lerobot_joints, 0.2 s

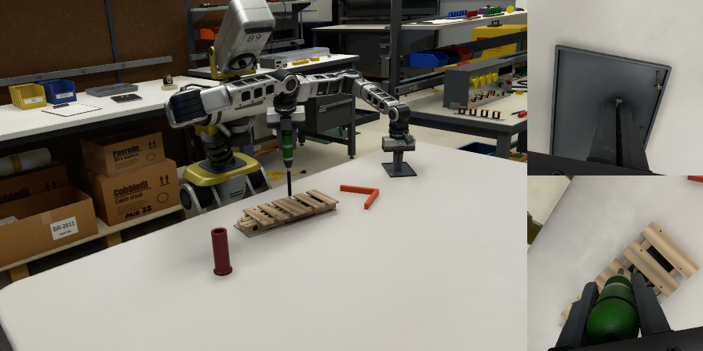R joints 105 28 -87 111 -62 85 -53, 318 -22 975, -19 17 -97, 67 74 0, 31. L joints 65 86 -82 99 86 -74 151, 361 473 775, 0 0 -100, -67 -74 0, 2. Torso joints 326. Base. Camera 1396 -961 1398, -74 58 -34, 63 77 -7
{"right_j1.pos": 105.1, "right_j2.pos": 27.5, "right_j3.pos": -87.3, "right_j4.pos": 111.5, "right_j5.pos": -61.9, "right_j6.pos": 85.1, "right_j7.pos": -53.1, "right_grip.pos": 28, "left_j1.pos": 65.1, "left_j2.pos": 86.0, "left_j3.pos": -81.8, "left_j4.pos": 99.0, "left_j5.pos": 85.6, "left_j6.pos": -73.8, "left_j7.pos": 150.9, "left_grip.pos": 2, "t1.pos": 325.6, "forward.pos": 0.0, "left.pos": 0.0, "turn_left.pos": 0.0}

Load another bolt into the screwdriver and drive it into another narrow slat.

{"right_j1.pos": 104.9, "right_j2.pos": 28.1, "right_j3.pos": -87.2, "right_j4.pos": 111.7, "right_j5.pos": -61.9, "right_j6.pos": 85.1, "right_j7.pos": -53.4, "right_grip.pos": 19, "left_j1.pos": 65.1, "left_j2.pos": 85.9, "left_j3.pos": -81.9, "left_j4.pos": 98.9, "left_j5.pos": 85.6, "left_j6.pos": -73.7, "left_j7.pos": 150.9, "left_grip.pos": 0, "t1.pos": 325.5, "forward.pos": 0.1, "left.pos": 0.0, "turn_left.pos": 0.0}
